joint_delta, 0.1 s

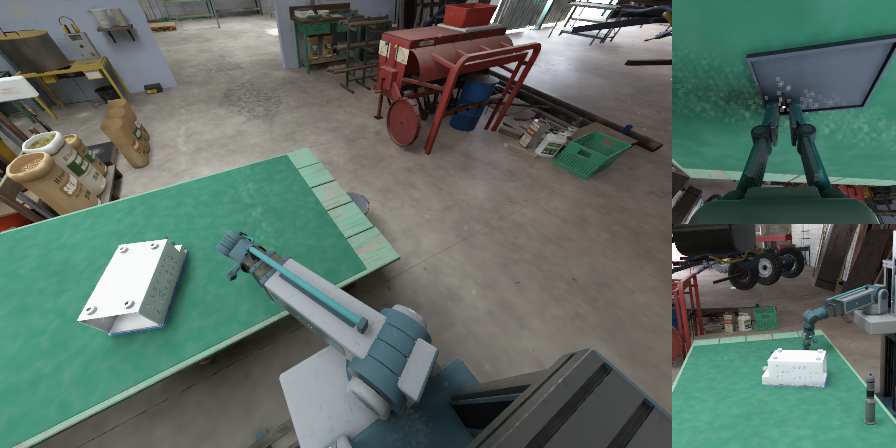R joints -25 82 36 36 -18 -84 -82, 550 158 22, 11 -29 -95, 94 34 0, 11. Torso joints 580. Base. Head -28 50. Camera 23 133 806, 57 -31 -76, -47 -88 0

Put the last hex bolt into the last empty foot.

R500499500500500501500489 B500500500
